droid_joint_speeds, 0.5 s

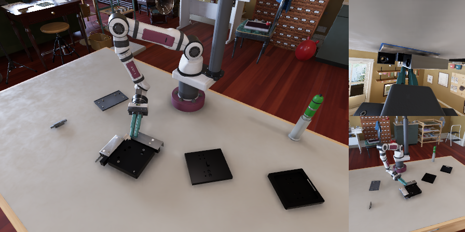R joints 42 64 134 80 96 -48, 361 -18 55, 80 53 -27, -56 83 -2, 6. Camera 693 424 652, -59 -43 -68, -60 80 1

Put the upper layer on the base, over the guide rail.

[0.00, 0.00, 0.00, 0.00, 0.00, 0.00, 0.74]
